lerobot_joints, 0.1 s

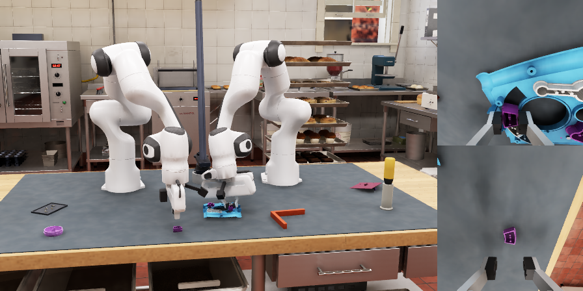R joints -2 31 21 122 -22 30 -59, 592 -164 66, 0 0 -100, 100 7 0, 34. L joints 51 26 -11 135 -14 23 28, 443 50 35, 8 16 -98, -44 -88 -18, 19. Camera 2123 -259 612, -97 15 -20, 15 99 0
{"right_j1.pos": -2.3, "right_j2.pos": 30.9, "right_j3.pos": 21.2, "right_j4.pos": 122.2, "right_j5.pos": -21.6, "right_j6.pos": 30.4, "right_j7.pos": -59.2, "right_grip.pos": 42, "left_j1.pos": 51.3, "left_j2.pos": 26.5, "left_j3.pos": -10.6, "left_j4.pos": 134.8, "left_j5.pos": -13.8, "left_j6.pos": 22.6, "left_j7.pos": 28.1, "left_grip.pos": 24}

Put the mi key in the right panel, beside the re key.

{"right_j1.pos": -2.3, "right_j2.pos": 30.9, "right_j3.pos": 21.2, "right_j4.pos": 122.2, "right_j5.pos": -21.6, "right_j6.pos": 30.4, "right_j7.pos": -59.2, "right_grip.pos": 42, "left_j1.pos": 48.3, "left_j2.pos": 26.1, "left_j3.pos": -8.2, "left_j4.pos": 135.5, "left_j5.pos": -11.5, "left_j6.pos": 20.9, "left_j7.pos": 25.2, "left_grip.pos": 0}
